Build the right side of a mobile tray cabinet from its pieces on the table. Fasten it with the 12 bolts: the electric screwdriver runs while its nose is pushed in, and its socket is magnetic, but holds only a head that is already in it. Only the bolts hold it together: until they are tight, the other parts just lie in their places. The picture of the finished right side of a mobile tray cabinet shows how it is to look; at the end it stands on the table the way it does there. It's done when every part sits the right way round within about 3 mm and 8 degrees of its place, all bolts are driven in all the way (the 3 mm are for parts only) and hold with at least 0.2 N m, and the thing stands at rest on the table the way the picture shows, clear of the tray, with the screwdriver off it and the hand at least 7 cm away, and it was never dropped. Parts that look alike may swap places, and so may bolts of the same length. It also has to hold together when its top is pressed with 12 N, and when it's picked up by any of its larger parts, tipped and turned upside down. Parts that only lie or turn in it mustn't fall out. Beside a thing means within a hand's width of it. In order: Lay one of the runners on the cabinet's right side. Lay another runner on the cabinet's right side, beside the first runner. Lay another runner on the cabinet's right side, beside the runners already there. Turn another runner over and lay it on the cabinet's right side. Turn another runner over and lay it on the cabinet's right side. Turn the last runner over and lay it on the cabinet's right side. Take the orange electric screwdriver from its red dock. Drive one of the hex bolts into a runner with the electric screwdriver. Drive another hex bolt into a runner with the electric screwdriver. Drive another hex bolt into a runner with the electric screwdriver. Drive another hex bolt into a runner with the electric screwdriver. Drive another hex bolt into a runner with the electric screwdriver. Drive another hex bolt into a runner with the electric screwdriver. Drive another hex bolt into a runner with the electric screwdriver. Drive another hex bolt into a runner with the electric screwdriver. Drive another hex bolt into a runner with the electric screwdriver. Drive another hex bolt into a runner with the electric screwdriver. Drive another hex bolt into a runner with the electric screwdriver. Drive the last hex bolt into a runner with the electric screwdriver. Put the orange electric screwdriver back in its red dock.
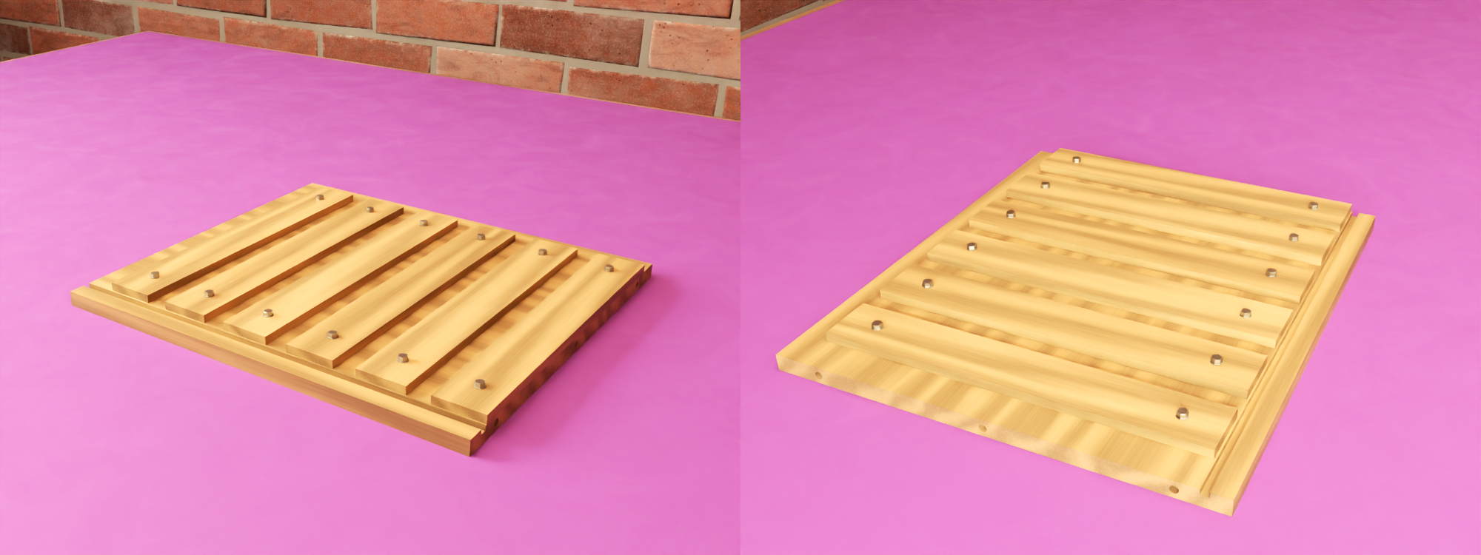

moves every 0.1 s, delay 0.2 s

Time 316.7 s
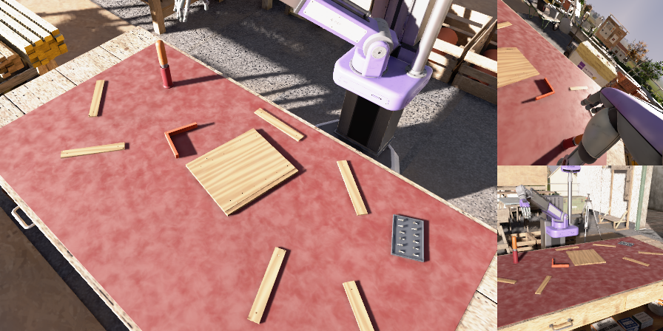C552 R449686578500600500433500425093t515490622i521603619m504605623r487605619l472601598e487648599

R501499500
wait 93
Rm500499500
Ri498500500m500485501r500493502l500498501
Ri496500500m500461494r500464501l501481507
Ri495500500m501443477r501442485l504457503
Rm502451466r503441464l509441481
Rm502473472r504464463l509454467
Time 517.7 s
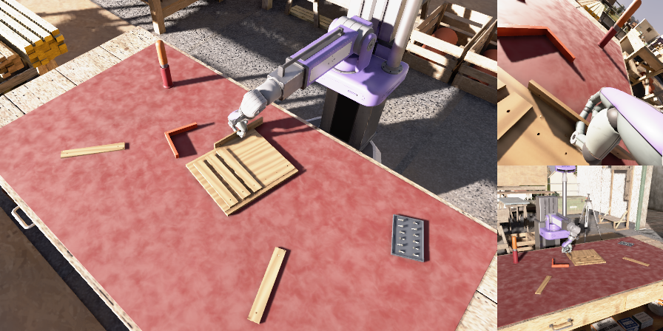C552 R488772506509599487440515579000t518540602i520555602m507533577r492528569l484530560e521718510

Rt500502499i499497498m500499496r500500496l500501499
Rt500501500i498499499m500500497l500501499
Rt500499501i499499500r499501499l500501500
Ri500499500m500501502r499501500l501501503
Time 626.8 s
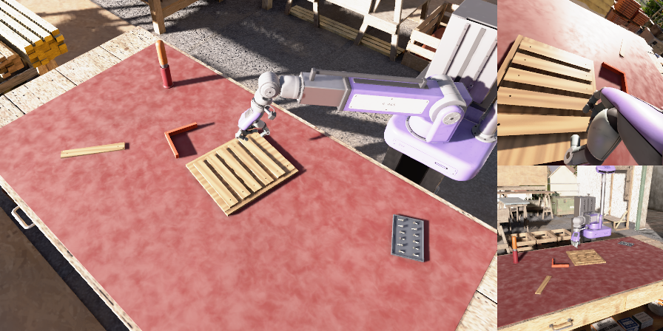C552 R505758485531595499405531494024t516518606i516578605m506536587r491531578l482532571e541704492

R516504488505519500500
R515504487505519501500
R515504486505519503500
R515504487506518504500
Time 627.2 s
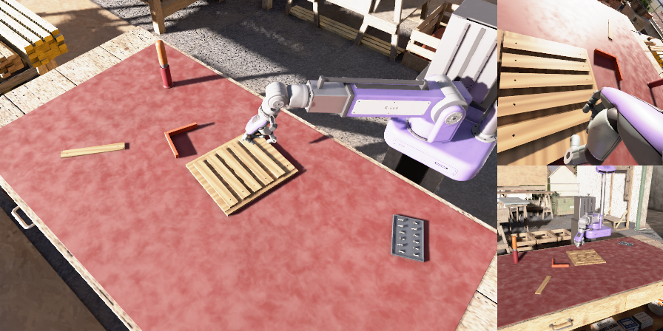C552 R512760480532595497408531524024t516518606i516578605m506536587r491531578l482532571e548706481

R516503487506518505500
R516503487505518506500
R517502487504518507500
R517502488504517508500
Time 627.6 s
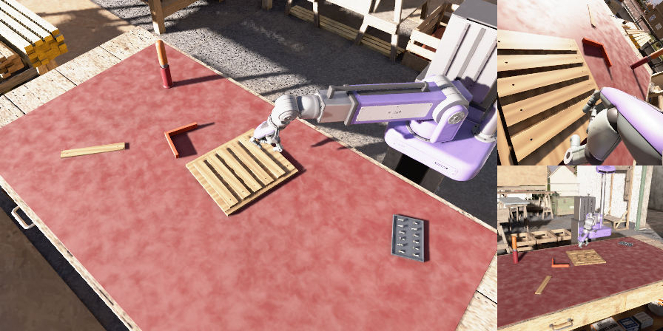C552 R517761475525597496416523549024t516518606i516578605m506536587r491531578l482532571e556709471

R516502489504517509500
R515503489504516509500
R514503489504514509500
R513503490503512509500
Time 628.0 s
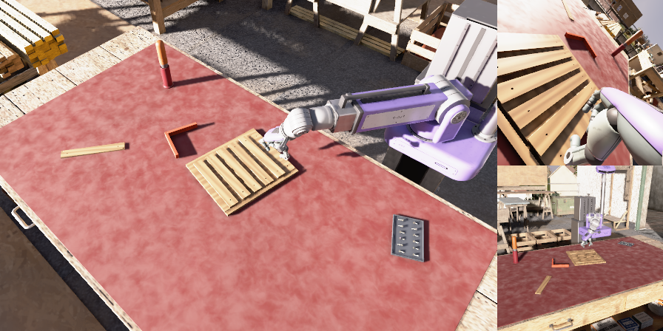C552 R524762470512599497428511568024t516518606i516578605m506536587r491531578l482532571e565712462

R510502493502509507500
R507502496501506504500
R504501497501503502500
hold
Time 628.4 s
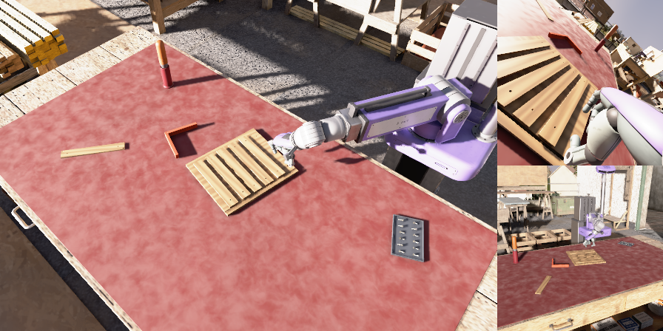C552 R527763467501600499438501578024t516518606i516578605m506536587r491531578l482532571e570714458

R500500500
hold
hold
hold
hold
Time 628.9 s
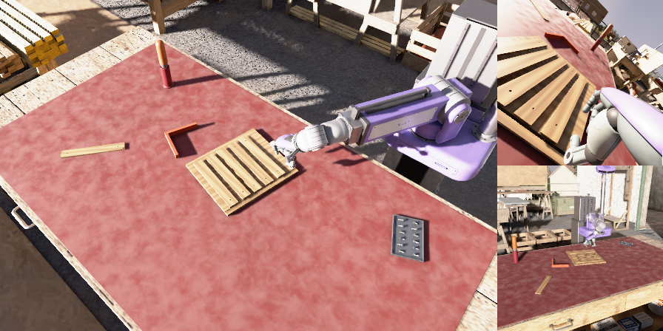C552 R528764466500600500440500580024t516518606i516578605m506536587r491531578l482532571e571715456

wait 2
Rt500502499i500498504
Rt500509496i499490510
Rt501520486i500479514
Rt503523478i501477509
Rt503516481i502482503l499500500
Rt501507488
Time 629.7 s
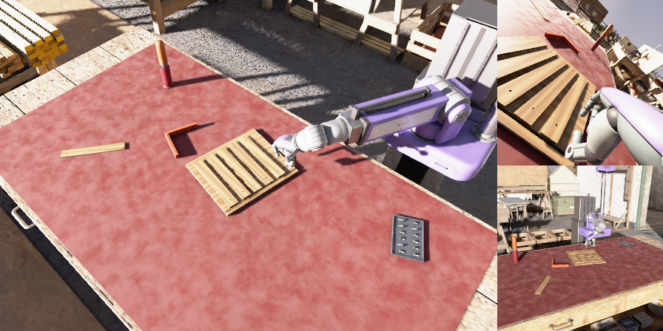C552 R528764466500600500440500580009t517528601i516568617m506536587r491531578l482532571e571715456

Rt501503494i501496499
Rt501501497
hold
Rt501501498
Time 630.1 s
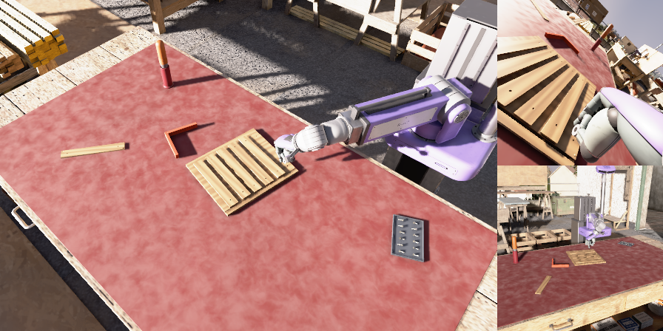C552 R528764466500600500440500580000t520544582i518550619m506536586r491531578l481532570e571715456

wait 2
R500501500
R500503500
R500506500
R501509500
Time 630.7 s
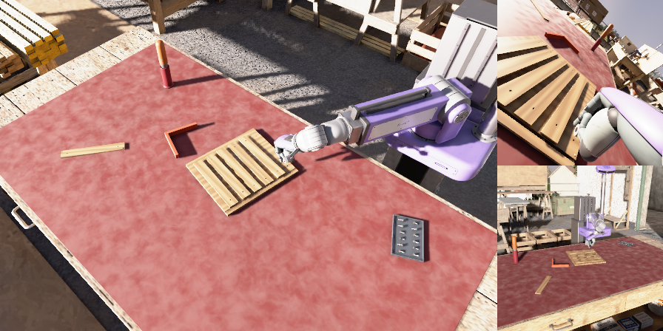C552 R528764466500600500440500580000t521545581i518550619m506536586r491531578l481532570e571715456

R501510500
R500509501
R500507501
R500505500
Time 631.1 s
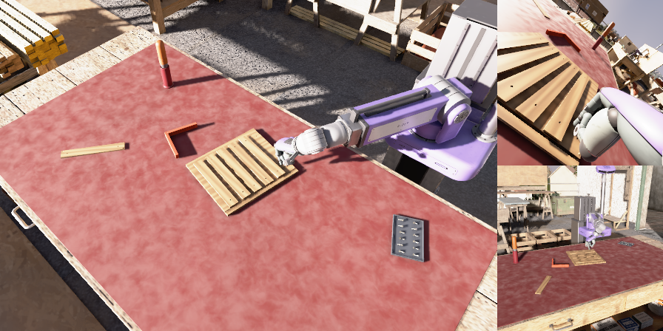C552 R528768466500600500440500580000t521545581i518550619m506536586r491531578l481532570e571718456

hold
R500501499
hold
hold
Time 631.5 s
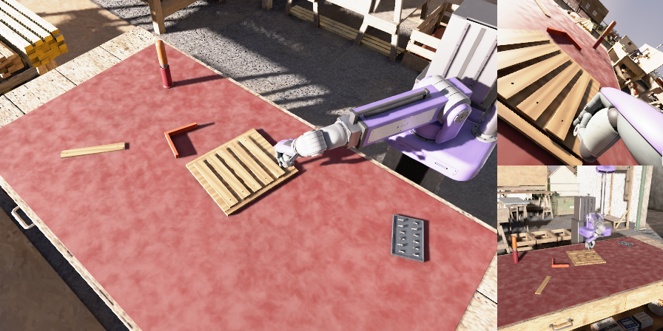C552 R528770466500600500440500580000t521545581i518550619m506536586r491531578l481532570e571719456

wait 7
R501500501
hold
R500501501
R500501500
R499501500
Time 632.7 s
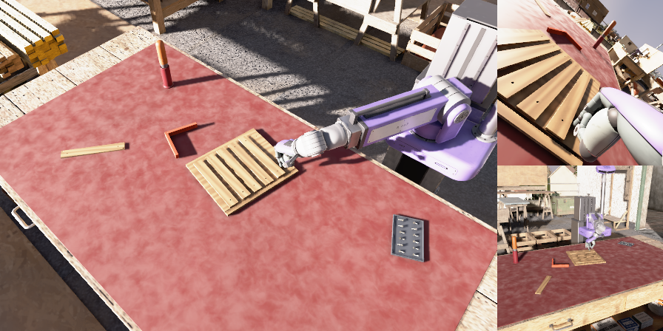C552 R528770466500600500440500580000t521545581i518550619m506536586r491531578l481532570e571720456

R499501499i499503501
hold
R499501499
R498501499
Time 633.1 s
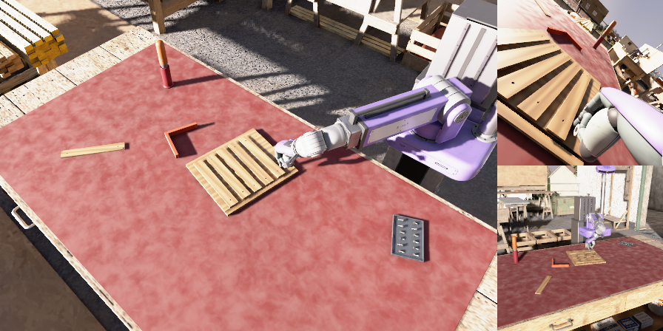C552 R528770466499600500440500580000t521545581i518550619m506536586r491531578l481532570e571720456

R498501499
R498501499i499502501
R498501499
R498500499i499500500
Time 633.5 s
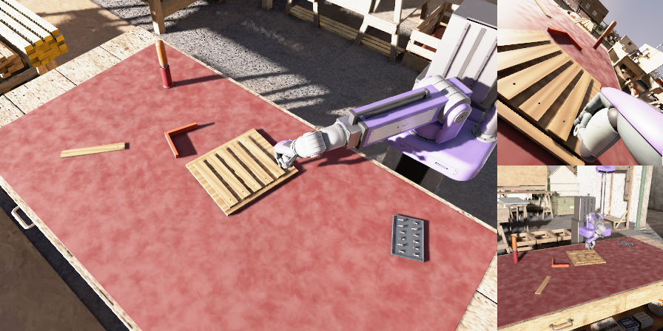C552 R527770465499600500440500580000t521545581i518550619m506536586r491531578l481532570e570720456

R499501499i500498499
R499501499
Ri500497499
hold
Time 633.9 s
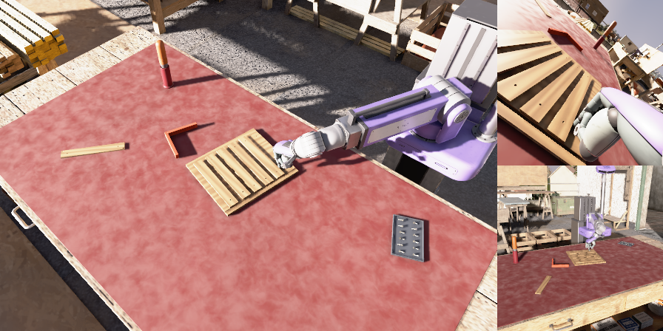C552 R527770465499600500440499580000t522545580i518550619m506536586r491531578l481532570e570720455

Ri500499500
Ri500501500
Ri500502501
Ri500501500
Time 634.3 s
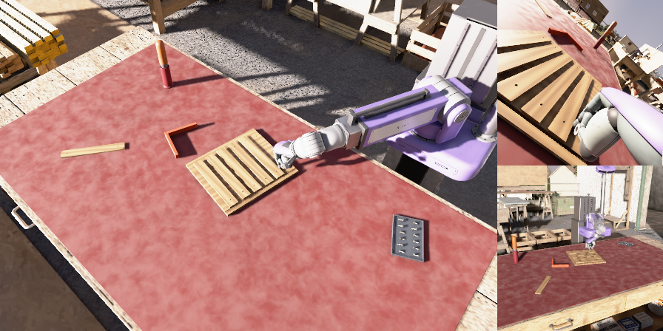C552 R527770465499600500440500580000t522545580i518548619m506536587r491531578l481532570e570720455

Ri500502501
hold
Ri499502501
R500500501
R501499501
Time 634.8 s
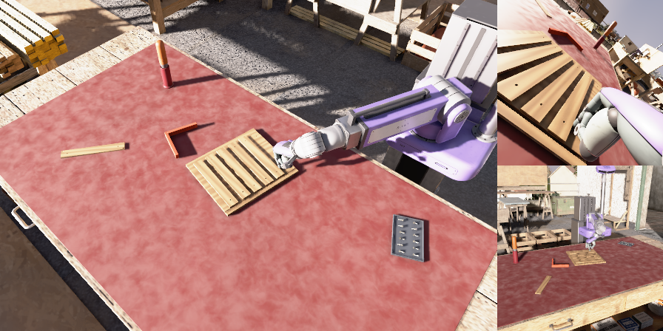C552 R527770465499600500440500580000t522545580i518549619m506536587r491531578l481532570e570720455

R501496501
R501493501
R501489501
R500486501i500499500
R500486501
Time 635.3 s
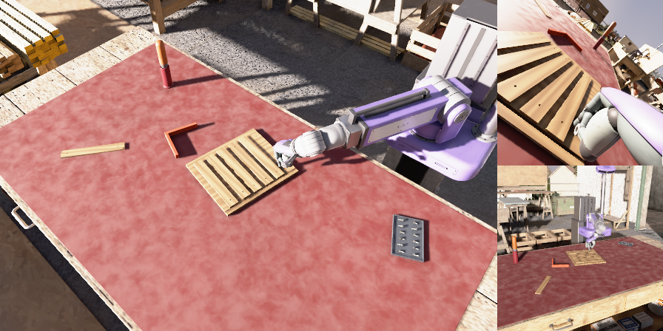C552 R527769465500600500440500580000t522545580i518550619m506536587r491531578l481532570e570719455

hold
hold
R500499500
hold
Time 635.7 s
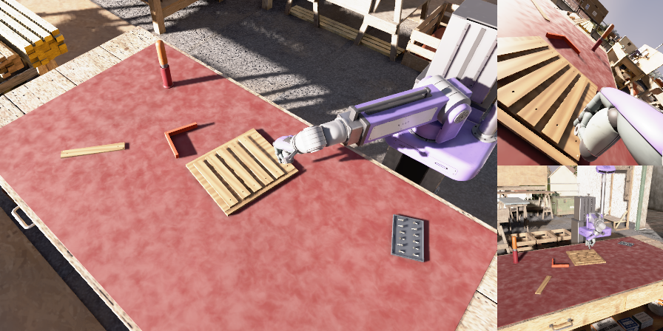C552 R527764465500600500440500580000t522545580i518550619m506536587r491531578l481532570e570715456

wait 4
Rt499500505i499505502
Rt498493522i498521504
Rt496471538i498534503
Rt495455535i499540499l501500500
Rt496454518i500533495
Rt498471504
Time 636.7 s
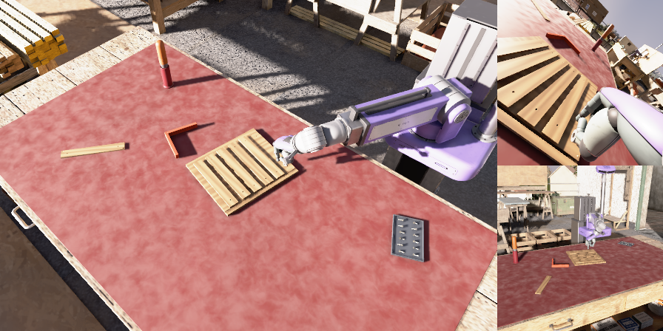C552 R527764465500600500440500580012t518529612i515577623m506536587r491531578l481532570e570715456

Rt499486500l501501500
hold
hold
hold
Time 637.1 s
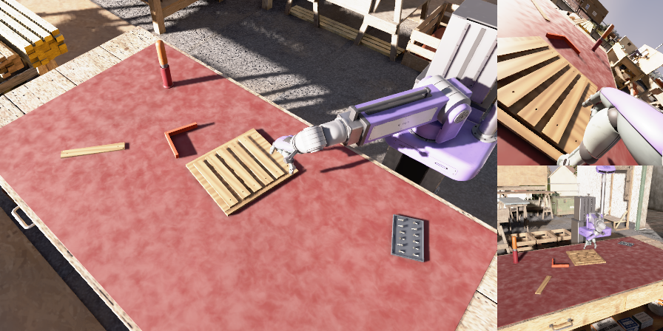C552 R527764465500600500440500580063t515492622i516603619m506536587r491531578l481532570e570715456

hold
Rt500501499i500499500
R500499501t500505499i500496501
R499498502500499499500t500508500i500493502
R496497504499496497500t500510500i500491502
R492496506498493494500t500509500i500491502
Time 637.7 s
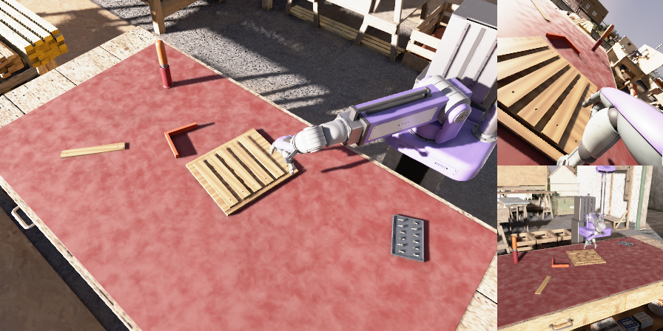C552 R527764466500600500440500580060t515493622i516601619m506536587r491531578l481533570e570715456

R489495509497489491500t500509495i500490496
R487495511496486490500t500511488i500490490
R485495513496484490500t500509487i500490485
R484496514496483491500t500505491i500496492
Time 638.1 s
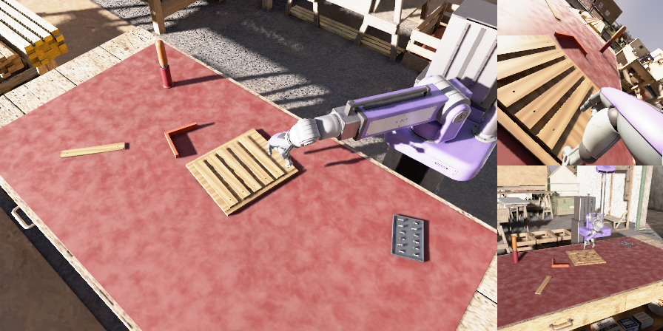C552 R524763468509600498431508572041t515506619i516588619m506536587r491531578l481533570e566713459

R485497513496483492500t501506495i501496494
R485497513495482492500t500504499i500497500l501500500
R485496513495482493500t500508498i501492498m500499497r500499496l501499498
R484495513495482495500t501511498i502488496m500498496l502499496
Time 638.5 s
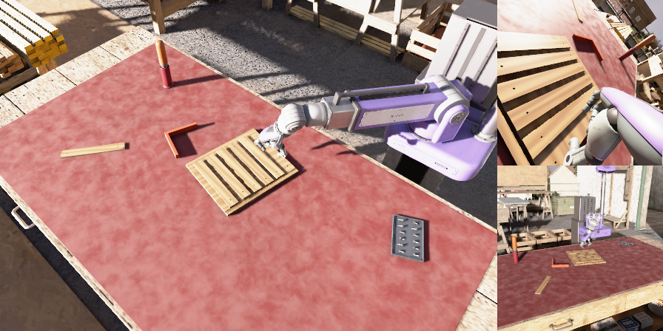C552 R519762473523597497419521554027t516516607i516580607m506536587r491531578l481533570e557709468

R484495513495482496500t501509498i502491496m500498496r500499496
R485495513494481497500t500496500i499506499m500501503r500501502l500501502
R485495513494481498500m500501503l500501502
R486495513495481499500i499507501m500501503l500501502
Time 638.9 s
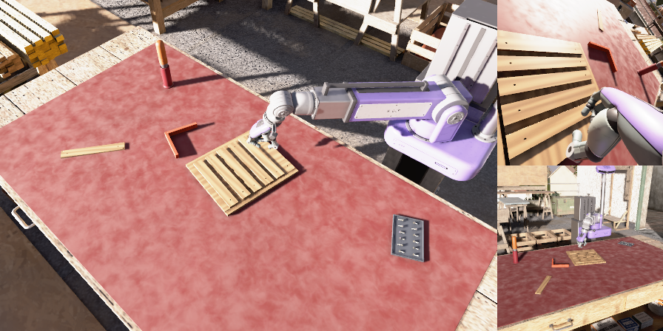C552 R512760478532595497409531527013t517525606i518571604m506535584r491531575l482532567e547706480

R486496512495481501500m500501501r500500501l500500502
R487496512495481502500
R488495513495481503500
R488494514495482504500
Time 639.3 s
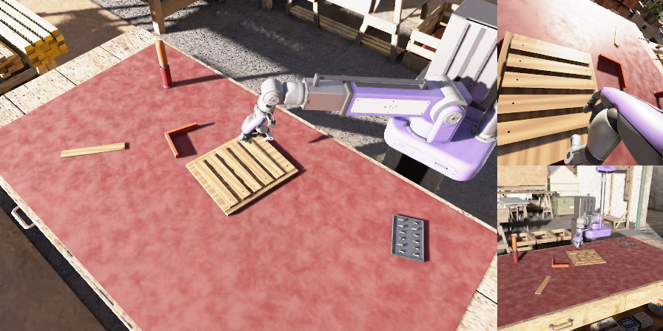C552 R507758483533594499406533504023t516518606i516578605m506536587r491531578l482532569e542705487

R487494513496482505500
R486495513496482506500
R486496513497482508500
R486496515497482509500
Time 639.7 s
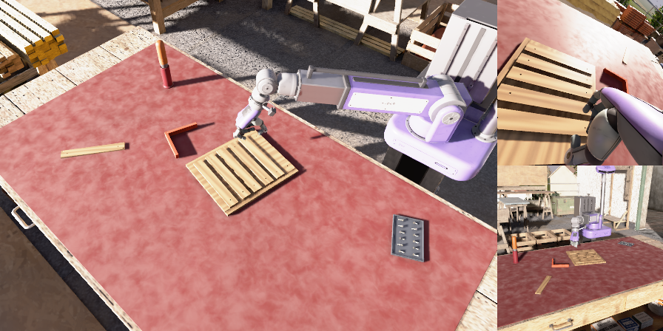C552 R501757488528596501406527478024t516518606i516578605m506536587r491531578l482532570e538704496

R487495515497483510500
R487495514497484510500
R490496512498486510500
R491497510499488509500
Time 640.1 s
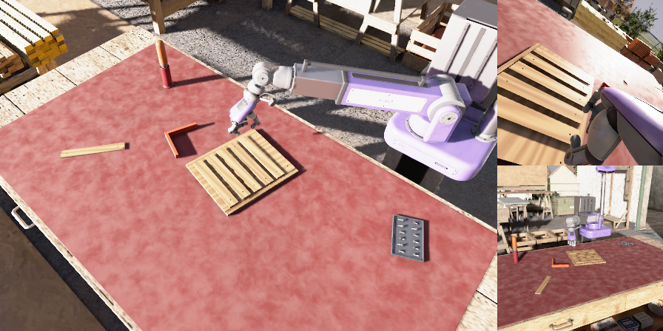C552 R495755493516599502412515454024t516518606i516578605m506536587r491531578l482532570e535704505

R494498508500492507500
R496499505500495505500
hold
R500499501500499501500
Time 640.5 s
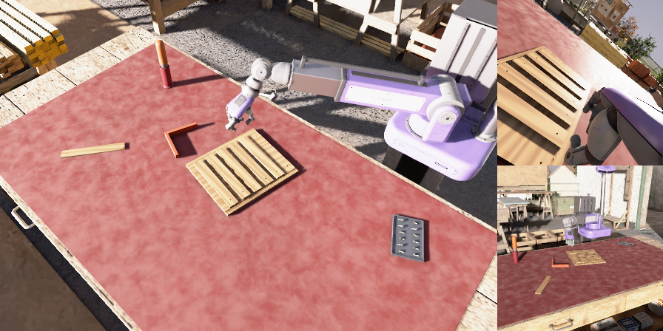C552 R491754497504600503419505441024t516518606i516578605m506536587r491531578l482532570e534705512

hold
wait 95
R500498499
R501497499
R501494499
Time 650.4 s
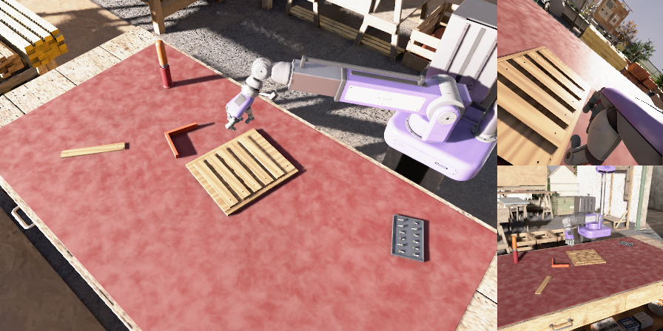C552 R491754498503600503420504441024t516518606i516578605m506536587r491531578l482532570e534705513

R501489499
R501478498
R502466498
R503458498
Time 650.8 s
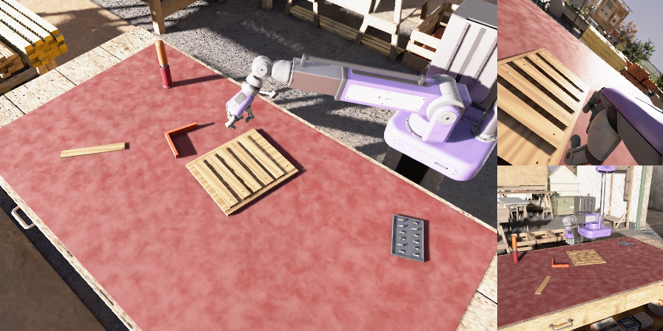C552 R491750497503600503420504441024t516518606i516578605m506536587r491531578l482532570e534702512

R503456499
R501460499
R499467500
R498477501
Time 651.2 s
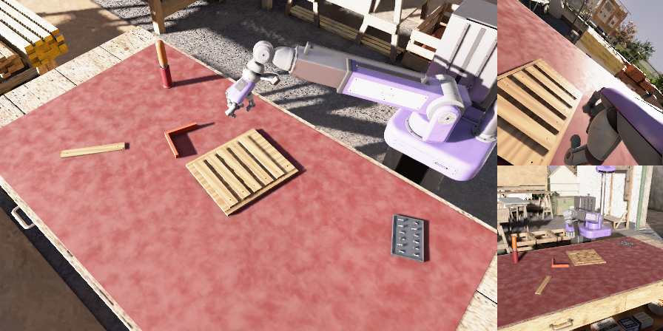C552 R492735497503600503420504441024t516518606i516578605m506536587r491531578l482532570e535691512

R499485501
hold
hold
hold
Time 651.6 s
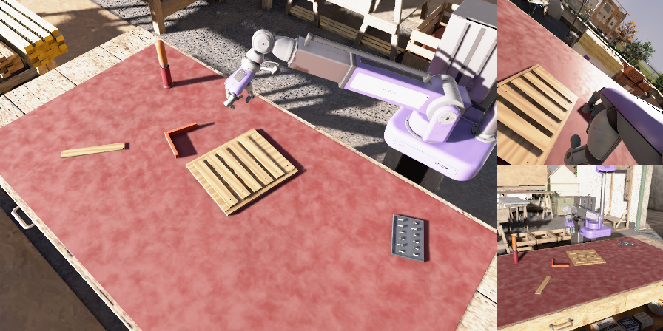C552 R491727497503600503420504441024t516518606i516578605m506536587r491531578l482532570e534683512

R501499500
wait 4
B500498500
B501492500
B501481500
B502470500
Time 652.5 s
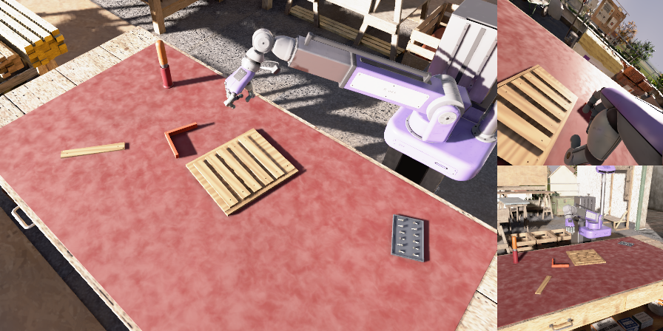C552 R491727497503600503420504441024t516518606i516578605m506536587r491531578l482532570e534682512

B503460500
B504451500
B504444501
B504439501
